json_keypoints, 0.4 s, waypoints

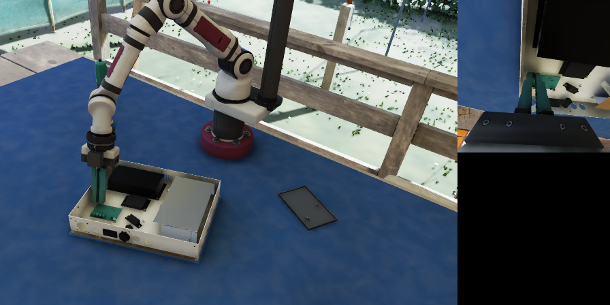R 454 -94 35, 26 11 -96, -41 91 -1, 6. Camera 969 546 768, -71 -39 -58, -54 84 9
{"arm": {"points": [423.3, -106.8, 150.5, 459.6, -105.5, 35.4, 448.8, -81.8, 35.3]}}

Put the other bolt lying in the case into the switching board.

{"arm": {"points": [422.6, -106.5, 148.8, 457.7, -102.5, 33.7, 449.4, -84.3, 33.6]}}
